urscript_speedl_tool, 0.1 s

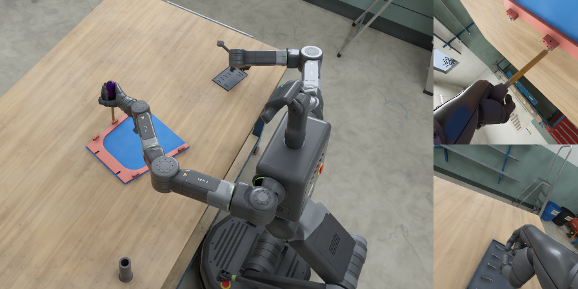R 277 1601 1609, -16 97 17, 63 -3 77, 0, tips 17 36 106, 19 58 108, 6 43 74, -10 40 66, -21 39 60. L -293 1463 1258, -99 10 4, -6 -19 -98, 0, tips 35 -62 103, 20 -36 71, 6 -34 71, -9 -30 67, -21 -28 66. Base. Camera 1631, 10 80 59, 99 -12 0

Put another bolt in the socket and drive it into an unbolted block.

speedl(in_tool([0.019, -0.007, 0.040, 0.00, 0.00, 0.00]), a=5) # right
rq_move(255) # right
set_thumb([0.000, 0.000, 0.000]) # right
set_index([0.000, 0.000, 0.000]) # right
set_middle([0.000, 0.000, 0.000]) # right
set_ring([0.000, 0.000, 0.000]) # right
set_little([0.000, 0.000, 0.000]) # right
speedl(in_tool([0.000, 0.000, 0.000, 0.00, 0.00, 0.00]), a=5) # left
rq_move(255) # left
set_thumb([0.000, 0.000, 0.000]) # left
set_index([0.000, 0.000, 0.000]) # left
set_middle([-0.004, 0.000, 0.009]) # left
set_ring([0.000, 0.000, 0.000]) # left
set_little([0.000, 0.000, 0.000]) # left
set_base([0.000, 0.000, 0.00])
